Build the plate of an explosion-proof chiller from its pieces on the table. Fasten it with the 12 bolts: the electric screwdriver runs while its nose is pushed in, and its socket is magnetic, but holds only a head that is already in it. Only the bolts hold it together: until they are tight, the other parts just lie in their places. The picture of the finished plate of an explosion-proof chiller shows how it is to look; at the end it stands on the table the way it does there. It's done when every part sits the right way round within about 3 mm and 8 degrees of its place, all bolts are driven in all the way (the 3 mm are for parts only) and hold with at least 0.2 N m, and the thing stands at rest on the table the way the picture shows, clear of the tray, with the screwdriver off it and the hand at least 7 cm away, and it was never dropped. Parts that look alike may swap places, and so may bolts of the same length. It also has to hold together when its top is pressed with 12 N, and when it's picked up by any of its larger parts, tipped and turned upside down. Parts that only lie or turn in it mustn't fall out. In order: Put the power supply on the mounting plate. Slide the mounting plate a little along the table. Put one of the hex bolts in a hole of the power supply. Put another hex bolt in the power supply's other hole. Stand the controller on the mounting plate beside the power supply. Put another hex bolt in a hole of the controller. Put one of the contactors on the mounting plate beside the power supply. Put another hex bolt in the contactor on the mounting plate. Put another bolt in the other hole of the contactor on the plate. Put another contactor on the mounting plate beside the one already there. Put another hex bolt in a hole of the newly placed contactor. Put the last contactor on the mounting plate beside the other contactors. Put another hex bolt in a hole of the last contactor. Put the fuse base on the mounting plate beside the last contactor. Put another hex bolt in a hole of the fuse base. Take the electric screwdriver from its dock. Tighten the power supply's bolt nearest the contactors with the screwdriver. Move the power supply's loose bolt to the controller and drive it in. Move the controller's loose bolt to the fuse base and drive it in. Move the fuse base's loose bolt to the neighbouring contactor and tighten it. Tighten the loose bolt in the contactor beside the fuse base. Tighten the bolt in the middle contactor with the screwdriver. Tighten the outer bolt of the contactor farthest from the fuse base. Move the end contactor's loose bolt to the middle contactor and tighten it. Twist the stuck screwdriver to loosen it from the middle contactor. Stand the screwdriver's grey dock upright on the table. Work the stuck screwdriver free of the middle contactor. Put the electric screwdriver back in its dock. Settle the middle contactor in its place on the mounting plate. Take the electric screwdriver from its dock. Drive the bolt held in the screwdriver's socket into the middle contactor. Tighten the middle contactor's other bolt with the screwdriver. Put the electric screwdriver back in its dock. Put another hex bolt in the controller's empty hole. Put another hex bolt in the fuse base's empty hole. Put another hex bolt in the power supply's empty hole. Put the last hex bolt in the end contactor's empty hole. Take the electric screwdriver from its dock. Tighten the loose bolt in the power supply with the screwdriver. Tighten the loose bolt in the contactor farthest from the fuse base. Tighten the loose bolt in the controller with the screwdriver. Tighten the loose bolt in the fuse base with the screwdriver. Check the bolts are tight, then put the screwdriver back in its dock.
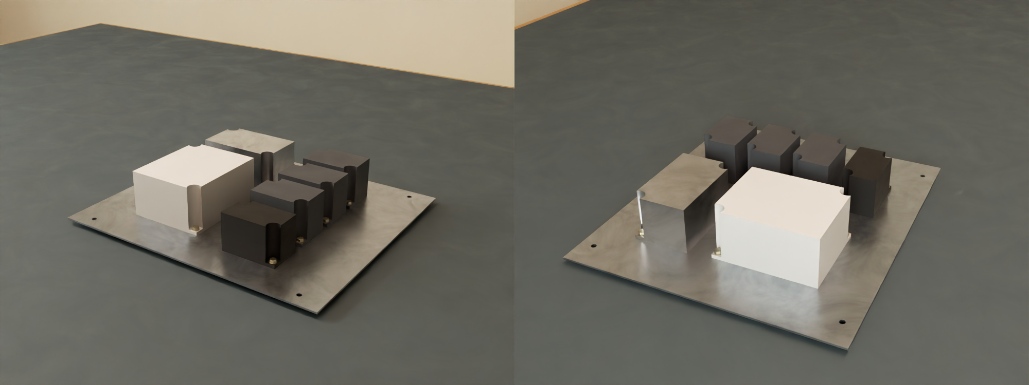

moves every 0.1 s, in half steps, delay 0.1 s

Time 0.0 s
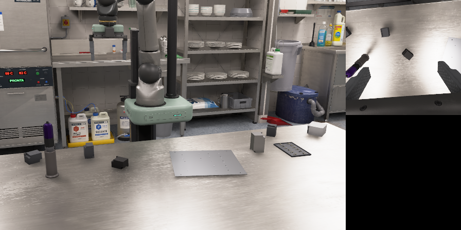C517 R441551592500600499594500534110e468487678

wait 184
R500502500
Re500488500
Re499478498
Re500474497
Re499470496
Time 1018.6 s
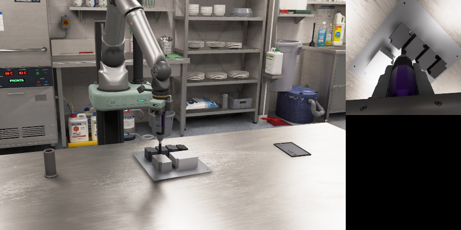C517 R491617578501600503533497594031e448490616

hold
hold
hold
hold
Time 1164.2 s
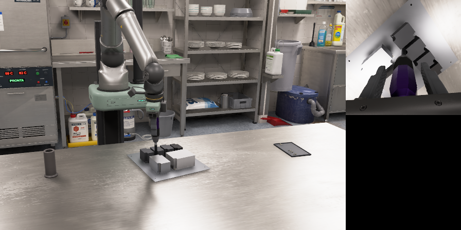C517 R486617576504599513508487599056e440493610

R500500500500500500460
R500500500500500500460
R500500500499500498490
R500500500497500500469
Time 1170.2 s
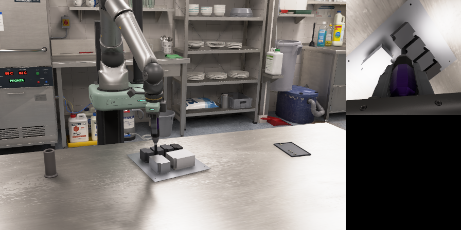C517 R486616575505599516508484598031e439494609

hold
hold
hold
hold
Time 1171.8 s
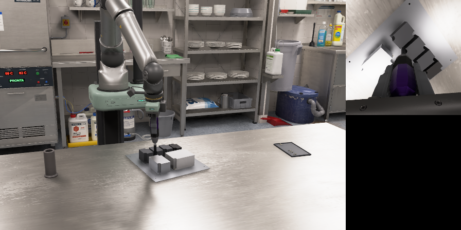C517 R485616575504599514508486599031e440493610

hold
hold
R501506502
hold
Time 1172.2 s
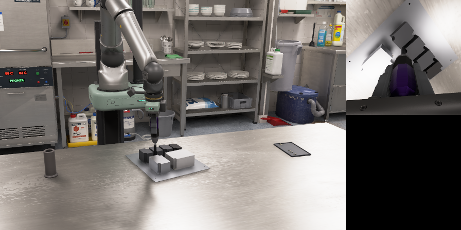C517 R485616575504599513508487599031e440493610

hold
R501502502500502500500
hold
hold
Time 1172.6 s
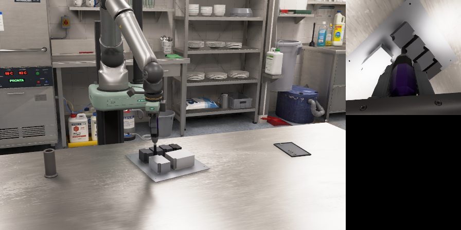C517 R485616575504599514507486599031e439493610

hold
hold
hold
hold
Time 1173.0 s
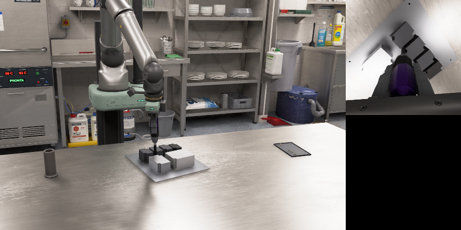C517 R485616575504599513508487599030e440493610

hold
hold
R501506502500500500514
hold
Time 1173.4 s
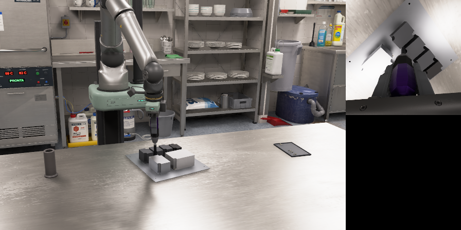C517 R485616575504599513508487599030e440493610

hold
hold
hold
hold
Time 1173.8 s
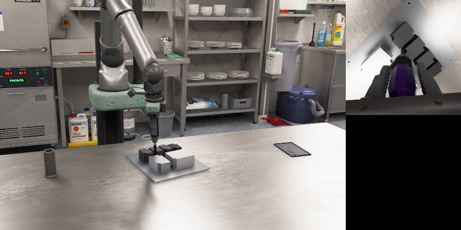C517 R486617575504599513508486599045e440493610

hold
hold
hold
hold
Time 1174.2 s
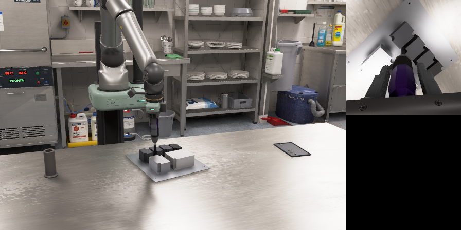C517 R485617575504599513508487599045e440493610

hold
hold
hold
hold
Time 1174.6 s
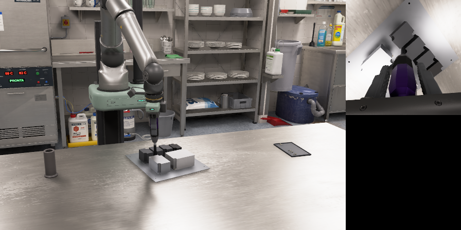C517 R485617575504599513508487599045e440493610

hold
hold
hold
hold
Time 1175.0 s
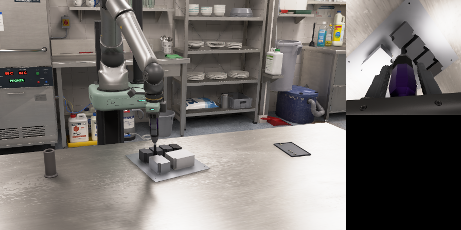C517 R485617575504599513508487599045e440493610

hold
hold
hold
hold
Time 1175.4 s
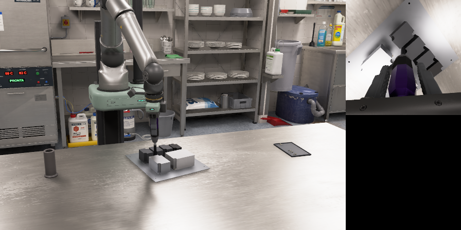C517 R485617575504599513508487599045e440493610

hold
hold
hold
hold
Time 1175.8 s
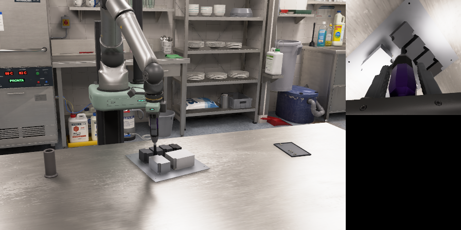C517 R485617575504599513508487599045e440493610

hold
hold
hold
hold
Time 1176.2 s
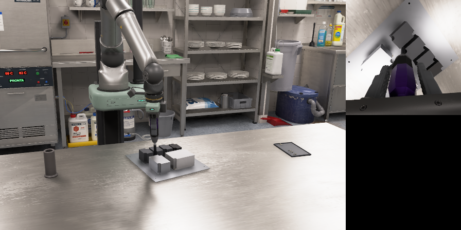C517 R485617575504599513508487599045e440493610

hold
hold
hold
hold
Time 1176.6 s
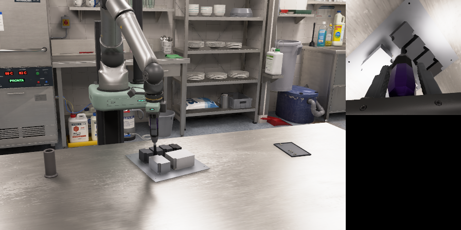C517 R485617575504599513508487599045e440493610

hold
hold
hold
hold
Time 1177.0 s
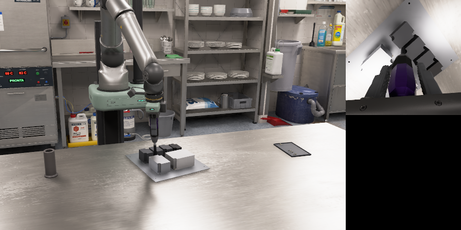C517 R485617575504599513508487599045e440493610

hold
hold
hold
hold
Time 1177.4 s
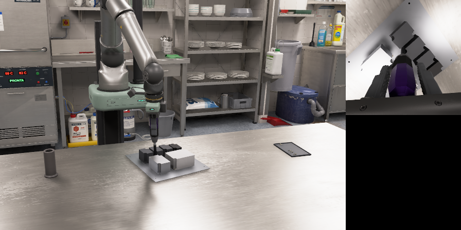C517 R485617575504599513508487599045e440493610

hold
hold
hold
hold
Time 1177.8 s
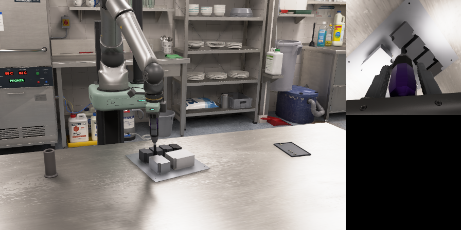C517 R485617575504599513508487599045e440493610

hold
hold
hold
hold
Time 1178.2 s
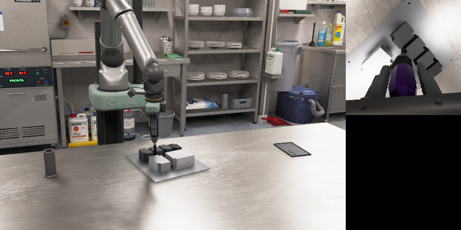C517 R485617575504599513508487599045e440493610

hold
hold
hold
hold
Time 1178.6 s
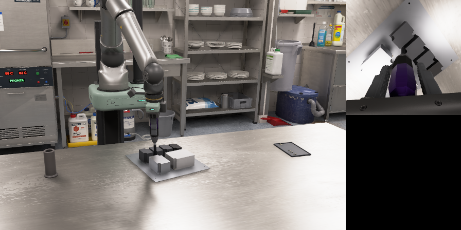C517 R485617575504599513508487599045e440493610

hold
hold
hold
hold
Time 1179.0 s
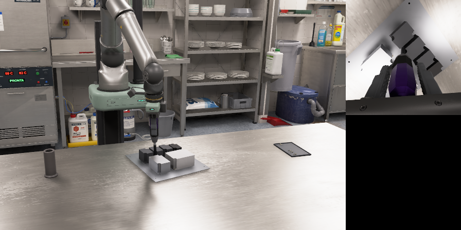C517 R485617575504599513508487599045e440493610

hold
hold
hold
hold
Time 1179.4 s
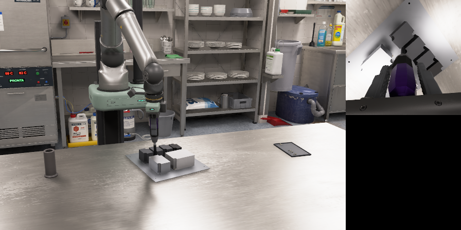C517 R485617575504599513508487599045e440493610

hold
hold
hold
R498500501499498498500
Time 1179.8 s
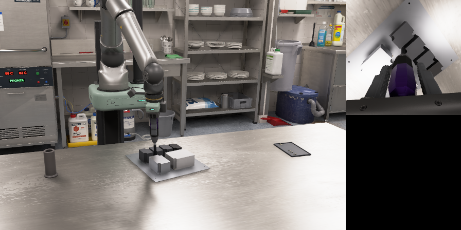C517 R485617575504599513508487599045e440493610

R497500500499496498500
R494498500500494497500
R494500500499494496500
R494500500497494497500
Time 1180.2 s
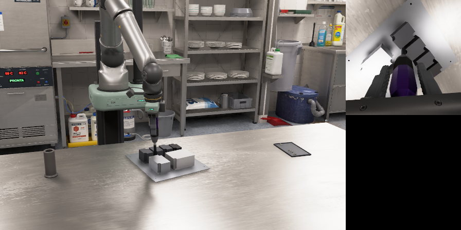C517 R484617575506599512504487599045e438493610

R496500498499496498500
hold
hold
hold
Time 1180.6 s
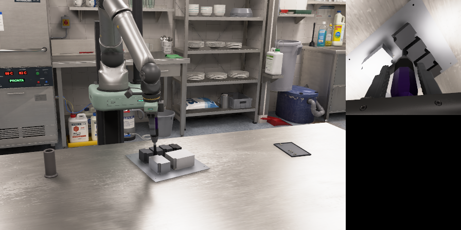C517 R484617575506599512502488599045e437493610

hold
hold
hold
hold
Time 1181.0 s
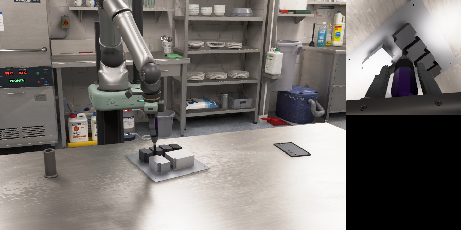C517 R484617575506599512502488599045e437493610

hold
hold
hold
hold
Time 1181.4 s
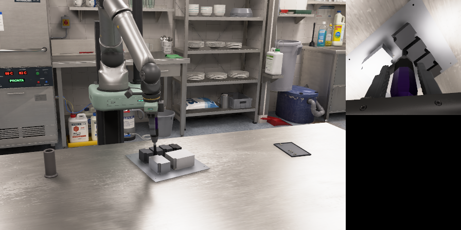C517 R484617575506599512502488599045e437493610

hold
hold
hold
hold
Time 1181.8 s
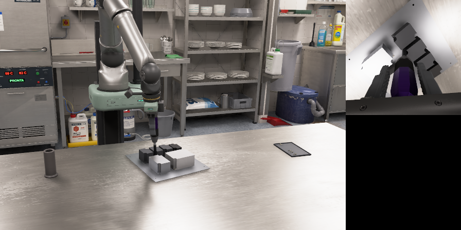C517 R484617575506599512502488599045e437493610

hold
hold
hold
hold
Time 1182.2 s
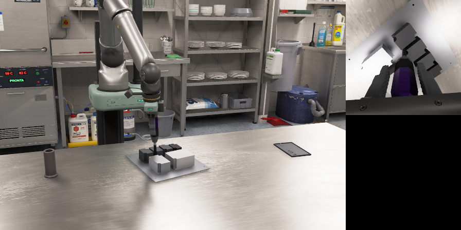C517 R484617575506599512502488599045e437493610

hold
hold
hold
hold
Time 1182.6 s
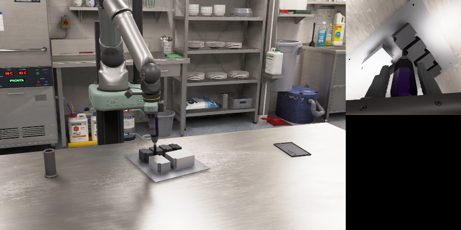C517 R484617575506599512502488599045e437493610

hold
hold
hold
hold
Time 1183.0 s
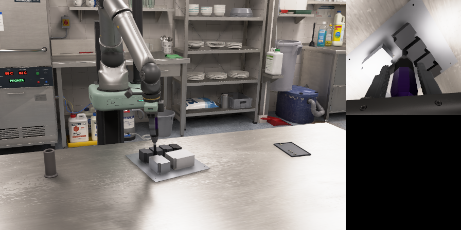C517 R484617575506599512502488599045e437493610

hold
hold
hold
hold
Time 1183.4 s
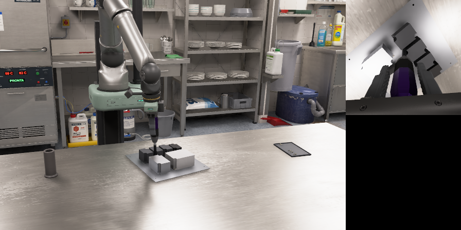C517 R484617575506599512502488599045e437493610

hold
hold
hold
hold
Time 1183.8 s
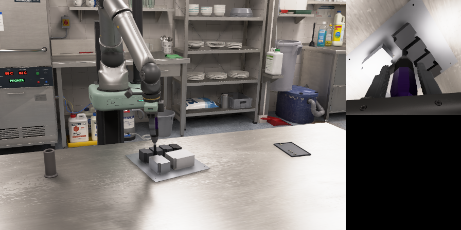C517 R484617575506599512502488599045e437493610

hold
hold
hold
hold
